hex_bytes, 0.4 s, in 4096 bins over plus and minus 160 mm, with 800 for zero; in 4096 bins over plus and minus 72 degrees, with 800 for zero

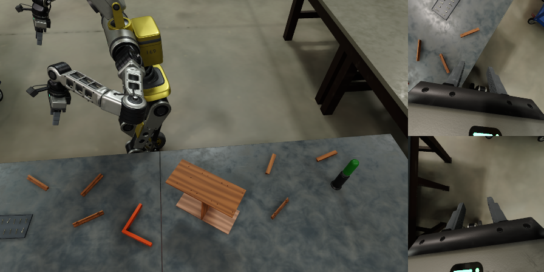R -810 818 1251, -38 91 -18, -43 0 90, 50. L -558 817 729, -38 91 -18, -43 0 90, 50. Base. Camera 1880, 2 78 62, 100 -3 0

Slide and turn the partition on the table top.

88372583C81680A7C48C77757357BD8118047D28C97FF80096B
